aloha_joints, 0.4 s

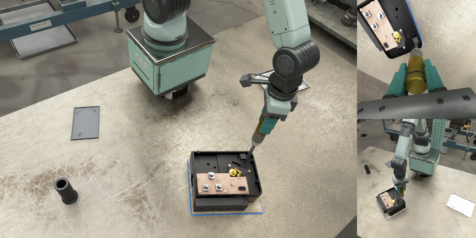R joints -9 29 -6 109 4 39 -44, 468 0 243, 6 -1 -100, -71 71 -5, 33. Camera 662 -489 829, -46 40 -80, 57 82 8
[-0.150, 0.513, -0.103, 1.895, 0.064, 0.680, -0.770, 0.35]

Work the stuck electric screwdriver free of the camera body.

[-0.152, 0.515, -0.105, 1.892, 0.061, 0.685, -0.768, 0.00]
